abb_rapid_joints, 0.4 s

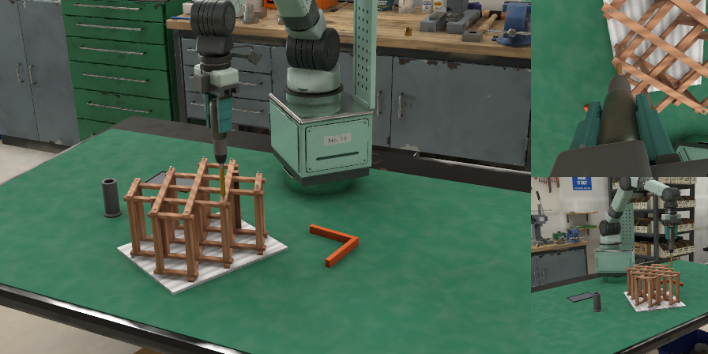R joints -44 34 6 79 -3 67 30, 369 374 349, 1 0 -100, 34 -94 0, 34. Camera 739 1894 896, -27 -88 -40, -95 31 -3
MoveAbsJ [-44.1,33.8,5.6,79.2,-3.5,67.3,30.1], vmax, fine, tool0;
g_MoveTo 34.0;

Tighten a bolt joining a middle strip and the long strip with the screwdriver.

MoveAbsJ [-44.1,34.1,5.6,79.8,-3.5,66.4,30.2], vmax, fine, tool0;
g_MoveTo 0.0;
